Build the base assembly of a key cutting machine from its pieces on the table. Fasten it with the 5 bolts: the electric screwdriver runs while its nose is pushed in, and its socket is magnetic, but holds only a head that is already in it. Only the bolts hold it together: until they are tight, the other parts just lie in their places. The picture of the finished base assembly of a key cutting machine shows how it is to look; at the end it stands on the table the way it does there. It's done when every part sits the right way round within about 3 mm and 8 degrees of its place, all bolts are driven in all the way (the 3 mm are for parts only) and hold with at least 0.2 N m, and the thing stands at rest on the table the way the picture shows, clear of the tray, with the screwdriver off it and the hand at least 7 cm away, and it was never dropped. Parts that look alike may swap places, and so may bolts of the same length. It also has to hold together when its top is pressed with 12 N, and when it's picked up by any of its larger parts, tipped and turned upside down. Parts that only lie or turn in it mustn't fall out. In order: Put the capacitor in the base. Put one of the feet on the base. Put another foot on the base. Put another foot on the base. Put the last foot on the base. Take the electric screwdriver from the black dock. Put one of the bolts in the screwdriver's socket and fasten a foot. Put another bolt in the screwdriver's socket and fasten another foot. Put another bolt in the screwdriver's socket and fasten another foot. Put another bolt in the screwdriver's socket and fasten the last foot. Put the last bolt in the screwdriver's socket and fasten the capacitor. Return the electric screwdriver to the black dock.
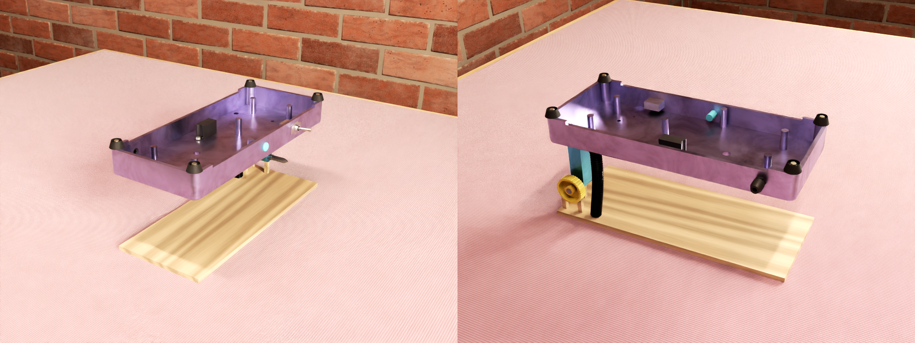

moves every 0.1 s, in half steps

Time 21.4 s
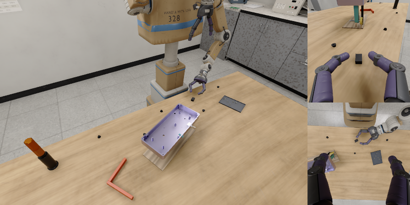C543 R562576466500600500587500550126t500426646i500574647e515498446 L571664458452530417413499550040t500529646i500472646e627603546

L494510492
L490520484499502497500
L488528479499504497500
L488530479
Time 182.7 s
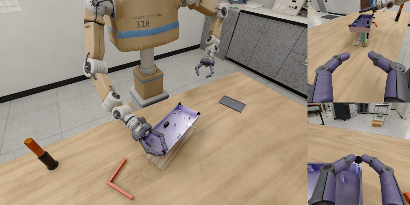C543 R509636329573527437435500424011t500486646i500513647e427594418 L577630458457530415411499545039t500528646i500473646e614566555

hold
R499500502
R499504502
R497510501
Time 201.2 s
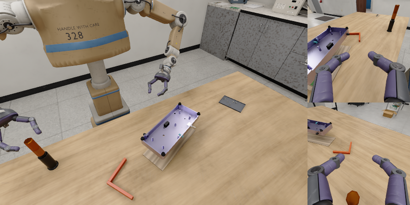C543 R389610327580543459456496410060t500461646i500537647e290559390 L501629415457530415411499545039t500528646i500473646e538567513

R412496531501480503500t500498500i500503500e469474549
R402496529501480504500t500496500i500505500e475504563
R398496528501480504500e483514558
R403506527503480505500t500497500i500503500e492518537
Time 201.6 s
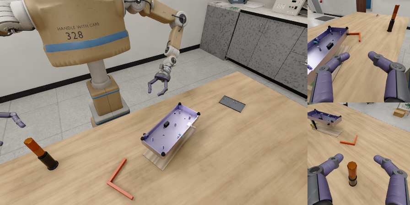C543 R370610334584546471469496405067t500458646i500541647e284557401 L501629415457530415411499545039t500528646i500473646e538566512

R421526523503478503500e500512506
R442548517503478503500
R468572509503478503500
R480586504503478503500e528500433
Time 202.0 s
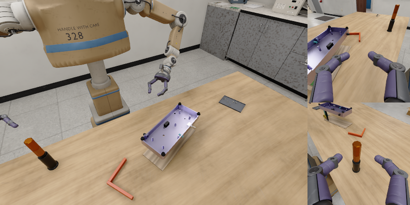C543 R358620338587548485484498401070t500456646i500542647e285558398 L501629415457530415411499545039t500528646i500473646e538567513

R487586502501482503500
R492580504501484504500
R496564505501488504500
R497546503501490503500
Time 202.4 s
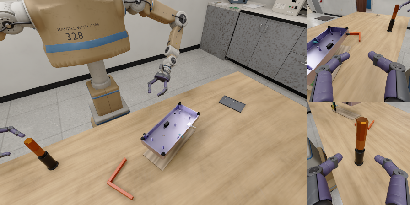C543 R356636339587549496496499400070t500456646i500542647e293563387 L501629415457530415411499545039t500528646i500473646e538567513

R499524504501494503500
hold
R501500504
hold
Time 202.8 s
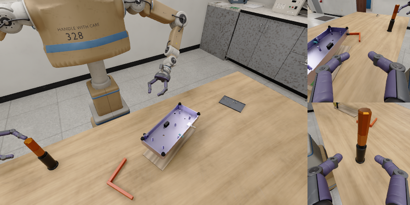C543 R356640339587550498499499400070t500456646i500542647e295565384 L501629415457530415411499545039t500528646i500473646e538567513

hold
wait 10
R501496503t500502500i500498500
R509496499500498500500t500505500i500493500
R518496495500496500500t500510499i500485498
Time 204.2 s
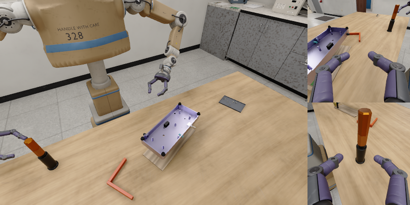C543 R357640339587550499500499400063t500459646i500539647e296565384 L501629415457530415411499545039t500528646i500473646e538567513

R532496491500492500500t500520496i500471493
R540498492499490502500t500522495i500471492
R545498489499488502500t500497501i500507502
R544496489500488500500t500490503i500516505
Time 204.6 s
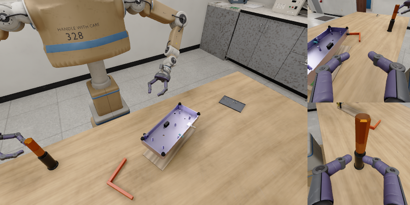C543 R365640336586550506507499400031t500473644i500521644e301567378 L501629415457530415411499545039t500528646i500473646e538567513

R537494491498490499500i500519505
R522496497
R510496501500496500500
R503496503500498500500
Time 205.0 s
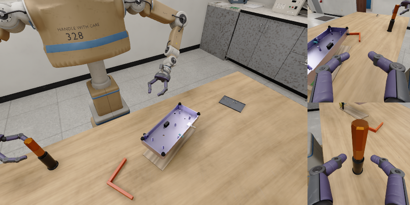C543 R369640335586550509511499401052t500466646i500534647e305568374 L501629415457530415411499545039t500528646i500473646e538567513

hold
hold
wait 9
R505498504
R511498504
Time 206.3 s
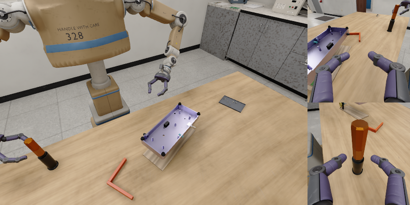C543 R369640335586550509511499401052t500466646i500534647e305568374 L501629415457530415411499545039t500528646i500473646e538567513

R522498505
R530498505
R531496508500498500500
R523496505
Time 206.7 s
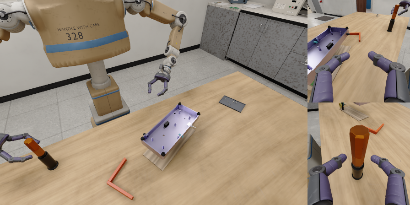C543 R375640336586550509511499401052t500466646i500534647e306569374 L501629415457530415411499545039t500528646i500473646e538567513

R514496502
hold
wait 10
Rt500501500i500499500
Rt500505500i500495500
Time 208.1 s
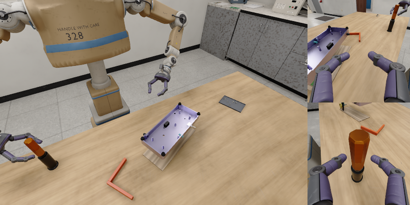C543 R377640336586550510512499401052t500466646i500534647e307570374 L501629415457530415411499545039t500528646i500473646e538567513

hold
Rt500505500i500495500
Rt500505500i500495500
Rt500505500i500495500
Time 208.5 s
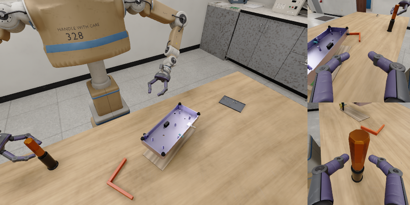C543 R377640336586550510512499401040t500472646i500528647e307570374 L501629415457530415411499545039t500528646i500473646e538567513

Rt500505500i500495500
Rt500505500i500495500
Rt500505500i500495500
Rt500505500i500495500
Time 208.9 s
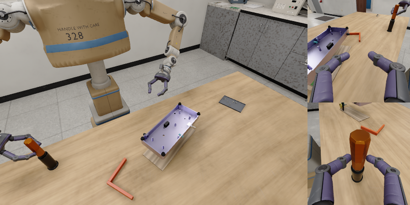C543 R377640336586550510512499401029t500477646i500523647e307570374 L501629415457530415411499545039t500528646i500473646e538567513

Rt500499500i500495500
Rt500502499i500498499
Rt500513495i500482493
Rt500525490i500469485
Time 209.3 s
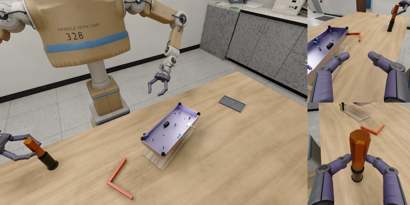C543 R377640336586550510512499401025t500478646i500520646e307570374 L501629415457530415411499545039t500528646i500473646e538567513

Rt500530485i500461478
Rt500528486
Rt500528486i500461478
hold
hold
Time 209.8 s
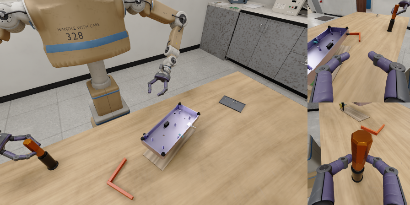C543 R377640336586550510512499401022t500481645i500520646e307570374 L501629415457530415411499545039t500528646i500473646e538567513

hold
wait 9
R499490504
R499482504
R499470502
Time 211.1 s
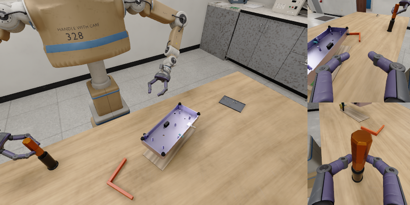C543 R376638336586550510512499401022t500481645i500520646e306569375 L501629415457530415411499545039t500528646i500473646e538567513

R499456502
R499442504t500527487
R499428504
R501420504
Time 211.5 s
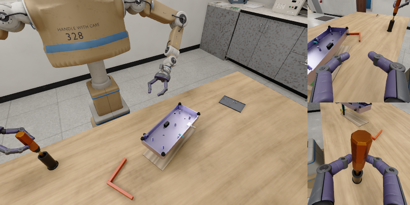C543 R376626336586550509512499401022t500481645i500520646e301564377 L501629415457530415411499545039t500528646i500473646e538567513

R501420504
R499426504
R499436502
R499454502
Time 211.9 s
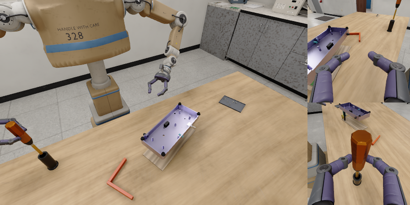C543 R376613336586550509512499401022t500481645i500520646e296556379 L501629415457530415411499545039t500528646i500473646e538567513

R499468504
R501484504
hold
hold
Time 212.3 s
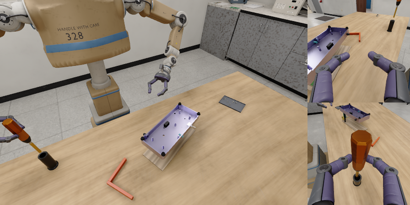C543 R377611336586550510512499401022t500481645i500520646e295554379 L501629415457530415411499545039t500528646i500473646e538567513

hold
hold
hold
hold
hold
hold
hold
hold
hold
hold
hold
Ri500460477
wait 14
B500504500
B500512500
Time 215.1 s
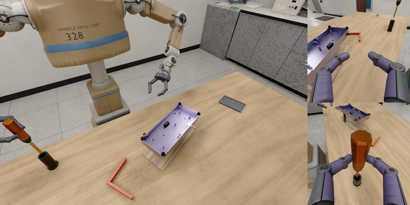C543 R377611337586550510512499401022t500481645i500520646e295554379 L501629415457530415411499545039t500528646i500473646e538567513

B500522500
B500531500
B500541500
B500549500
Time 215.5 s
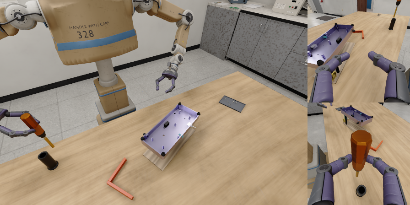C543 R390611344586550510512499401022t500481645i500520646e306554385 L514629422457530415411499545039t500528646i500473646e549566519

B500557500
B500563500
B500568501
B500570501
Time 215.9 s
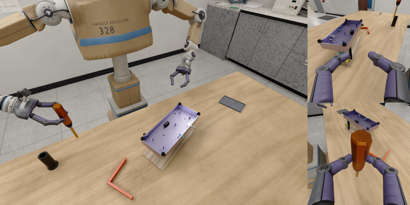C543 R413611357586550510512499401022t500481645i500520646e328554397 L537629435457530415411499545039t500528646i500473646e571566531

B500573500
B500572500
B499571500
B499567500
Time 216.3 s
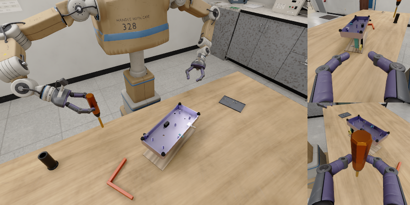C543 R439611371586550510512499401022t500481645i500520646e354554412 L563629450457530415411499545039t500528646i500473646e596567546

R495496503 B500564500
B500556501
B500549501
B500540500
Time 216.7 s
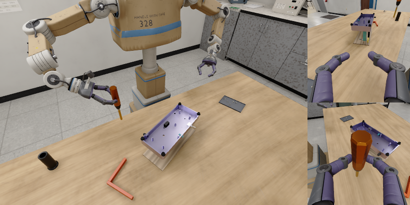C543 R459610382586550510512499401022t500481645i500520646e375554423 L583630461457530415411499545039t500528646i500473646e617567558

B500532500
B500522500
B500510500
hold
